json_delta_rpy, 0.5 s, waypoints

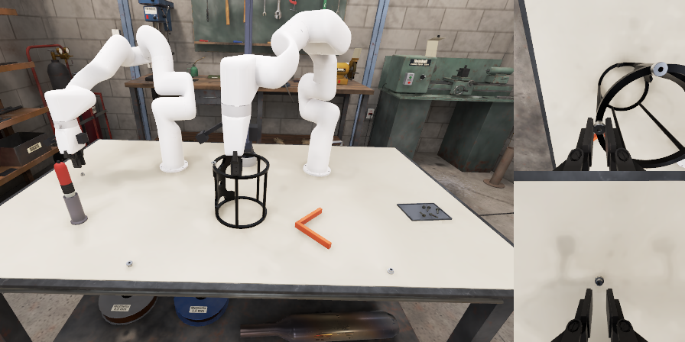R 165 -688 69, 0 0 -100, -100 0 0, 18. L 479 -10 225, 0 0 -100, -100 0 0, 15. Camera 1145 40 559, -89 1 -46, 0 100 3

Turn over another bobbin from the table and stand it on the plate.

{"right": {"rotation": {"roll": 0.1, "pitch": -0.1, "yaw": 0.0}}, "left": {"position": {"x": 0.5, "y": -1.8, "z": -5.5}, "grip": 0.00}}
